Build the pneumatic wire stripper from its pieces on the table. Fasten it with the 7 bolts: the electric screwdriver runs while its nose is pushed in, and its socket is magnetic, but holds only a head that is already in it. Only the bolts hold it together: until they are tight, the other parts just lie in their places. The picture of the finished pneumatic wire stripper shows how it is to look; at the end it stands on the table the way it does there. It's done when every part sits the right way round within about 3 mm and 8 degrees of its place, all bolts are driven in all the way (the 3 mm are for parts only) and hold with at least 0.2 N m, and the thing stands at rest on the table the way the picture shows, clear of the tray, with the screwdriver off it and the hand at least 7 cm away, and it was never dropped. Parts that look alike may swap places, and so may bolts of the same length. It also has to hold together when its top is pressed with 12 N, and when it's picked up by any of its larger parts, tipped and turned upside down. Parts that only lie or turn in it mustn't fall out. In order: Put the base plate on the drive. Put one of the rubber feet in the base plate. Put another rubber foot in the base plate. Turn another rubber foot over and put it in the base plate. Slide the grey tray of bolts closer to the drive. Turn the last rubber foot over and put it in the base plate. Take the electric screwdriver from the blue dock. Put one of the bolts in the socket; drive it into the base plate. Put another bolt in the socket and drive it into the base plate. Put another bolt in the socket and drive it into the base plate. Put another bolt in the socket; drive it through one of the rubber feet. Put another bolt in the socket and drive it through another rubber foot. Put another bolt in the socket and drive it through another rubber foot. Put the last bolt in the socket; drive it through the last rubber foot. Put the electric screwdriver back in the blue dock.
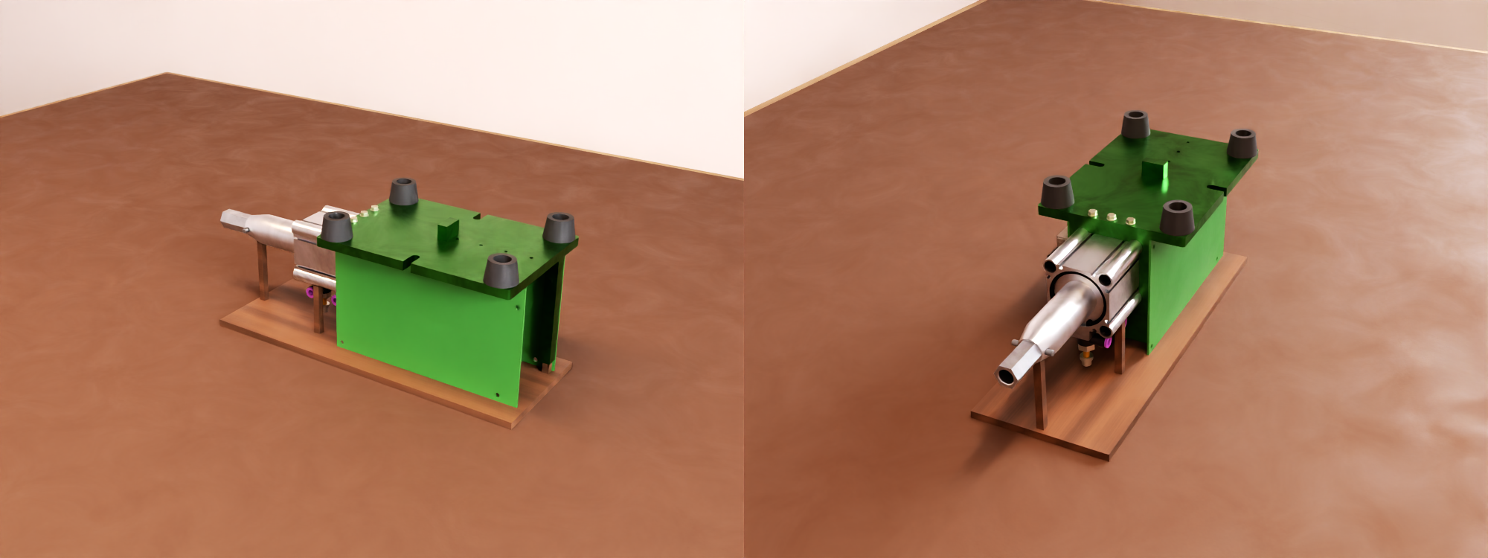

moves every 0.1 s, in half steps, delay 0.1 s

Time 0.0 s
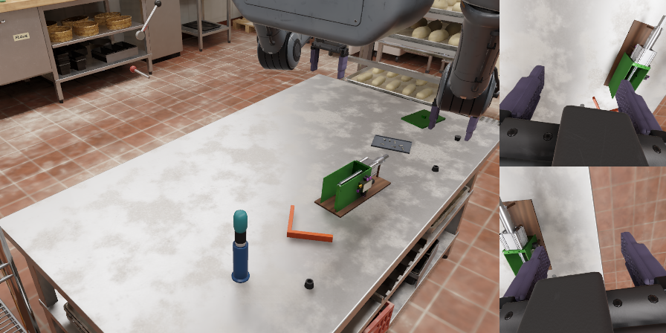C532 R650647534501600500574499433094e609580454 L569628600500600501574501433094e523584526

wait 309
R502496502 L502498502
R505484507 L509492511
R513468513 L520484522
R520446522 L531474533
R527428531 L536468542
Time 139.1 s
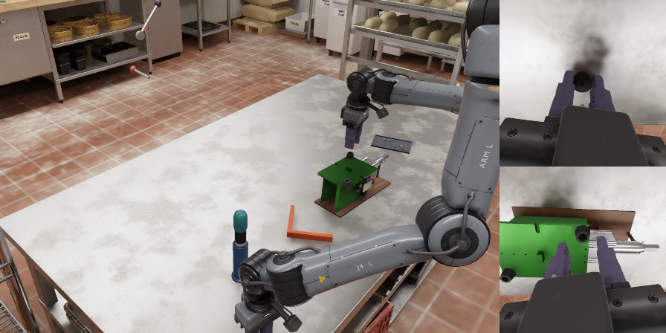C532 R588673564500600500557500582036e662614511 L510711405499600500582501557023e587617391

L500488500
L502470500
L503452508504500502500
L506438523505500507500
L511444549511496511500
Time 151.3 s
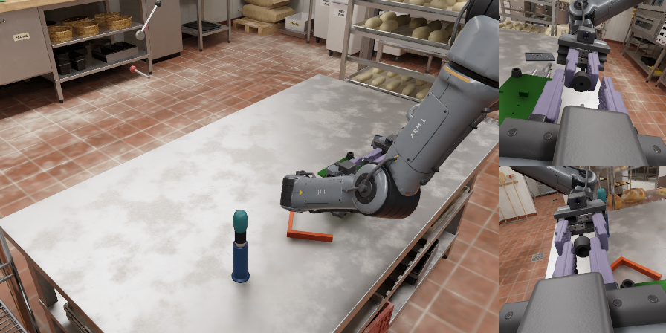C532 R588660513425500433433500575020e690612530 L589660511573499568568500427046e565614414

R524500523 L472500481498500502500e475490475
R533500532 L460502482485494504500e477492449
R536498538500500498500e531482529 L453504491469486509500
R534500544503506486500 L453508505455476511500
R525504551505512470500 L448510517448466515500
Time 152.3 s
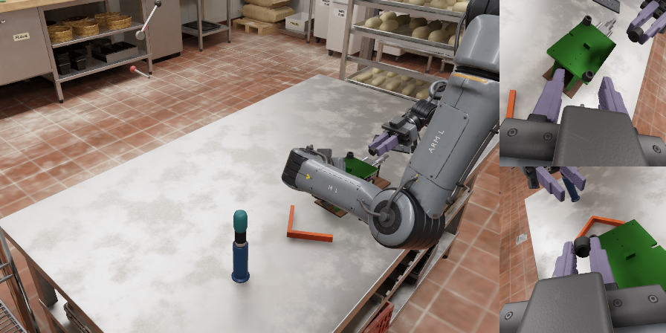C532 R596662535420537454458518589020e710609529 L561663512534553578594481472046e569613392

R506508595510558461500 L392508494478436516500
R509510602511562469500 L387510488486434517500
R515510606514564477500 L385512482494432517500
R521510607516566486500 L394514477502434518500
R529510608517568490500 L402514473508438521500
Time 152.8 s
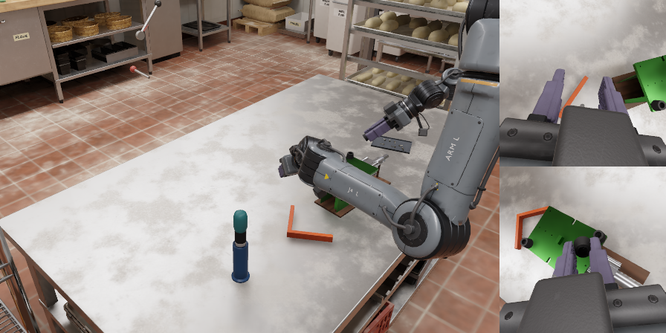C532 R599664562425566504517514598020e716610522 L530665510479567571594493534046e579615390

R530512598515568494500 L418512475512448519500
R528516577509568491500 L434506479512458517500
R517522526494558479500 L455504485510472515500
R505524472477544467500 L475504491507484511500
R494520429464526462500 L488504497503492506500
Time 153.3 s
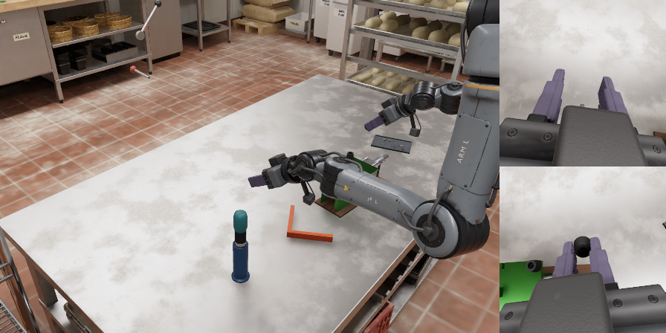C532 R607668582455575548574502567020e707616510 L509667503439554559569500572046e588618395

R486516402456508459500
R488514390454500461500
R489514392455498465500
R490512404461496470500 L500500500
R492510427469496474500
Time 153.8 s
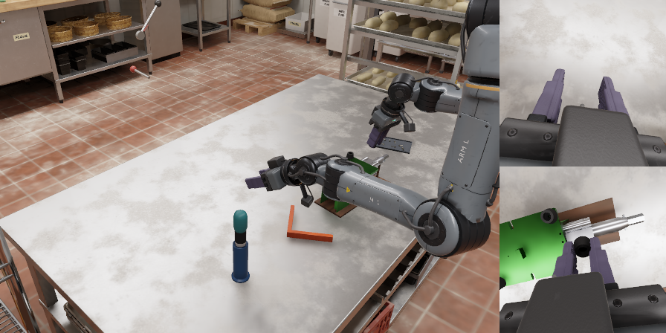C532 R605671558486597519580499560020e690619502 L508668503437552558568501574046e589618396

R493506449478496484500
R495504467485498490500
R498502484
hold
hold
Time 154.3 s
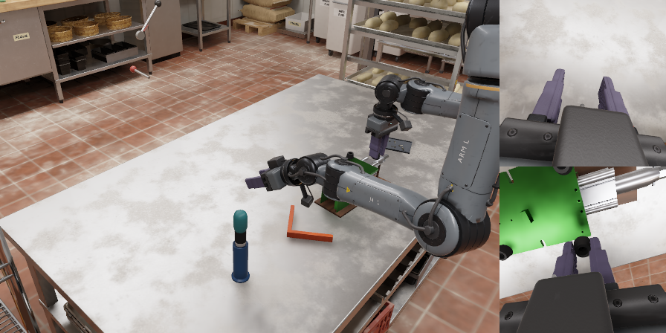C532 R604673546500600500579500561020e680619497 L508667503437552558568501574046e589618396

hold
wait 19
R500502500
R502512500
R502524498
R502532498
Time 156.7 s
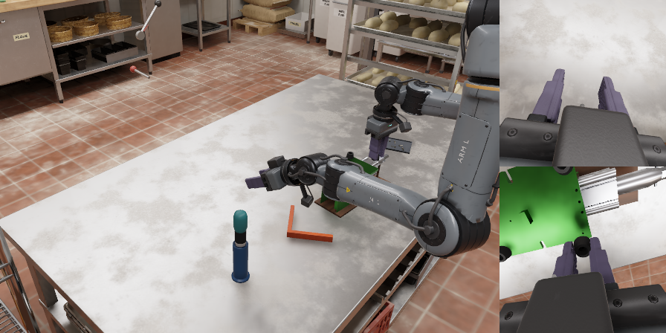C532 R604675546500600500579500561020e680619497 L508668503437552558568501574046e589618396

R502536498
R500530500
R500522500
R500514500
R498508500500500500516
